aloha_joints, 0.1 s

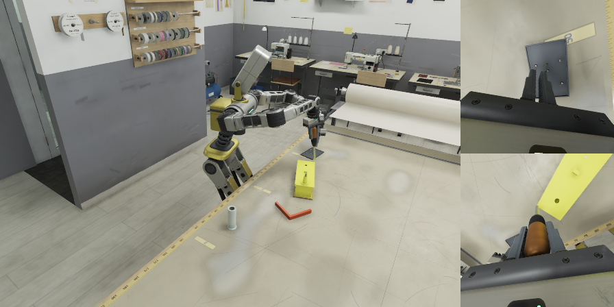R joints 108 14 -94 80 -79 86 -74, 495 -3 256, 15 8 -99, -63 -76 -16, 33. L joints 82 52 -90 88 -84 76 -101, 489 247 82, 0 -22 -98, -70 70 -15, 7. Torso joints 355. Base. Camera 639 -1623 982, -33 81 -48, 93 38 1
[1.425, 0.909, -1.567, 1.535, -1.470, 1.330, -1.766, 0.07, 1.882, 0.243, -1.635, 1.398, -1.380, 1.500, -1.287, 0.30, 0.355, 0.000, 0.000, 0.000]

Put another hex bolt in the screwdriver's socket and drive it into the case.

[1.429, 0.884, -1.613, 1.440, -1.584, 1.366, -1.908, 0.08, 1.884, 0.243, -1.634, 1.399, -1.378, 1.502, -1.287, 0.00, 0.355, 0.000, 0.000, 0.000]
